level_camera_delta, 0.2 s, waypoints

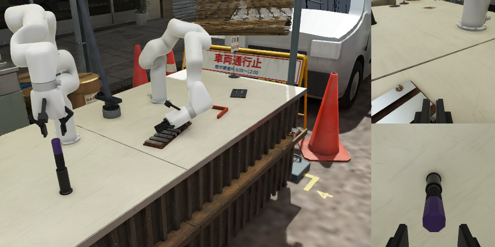R -471 500 1097, 0 100 0, -99 0 -14, 54. L -144 703 1528, -88 35 -33, -36 0 93, 6. Camera 757, -1 41 91, 100 3 0

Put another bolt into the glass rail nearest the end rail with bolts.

R500500500500499500500 L500502500500500500494
